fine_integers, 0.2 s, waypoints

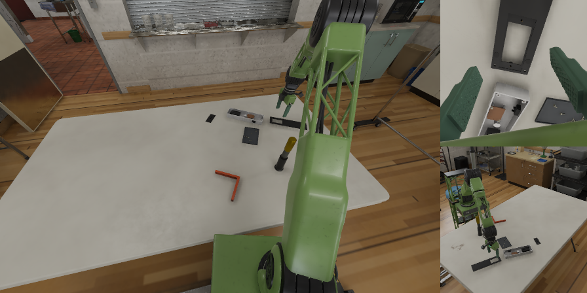R 934 -173 93, 1 4 -100, -96 -27 -2, 84. Base. Head 2 48. Camera 19 197 747, 67 2 -74, 3 -100 0
93416,-17345,9271,-24705,18722,246,8361,0,0,0,336,8362

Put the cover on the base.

92897,-19026,9447,-22271,21442,259,8360,-3,7,1,341,8361
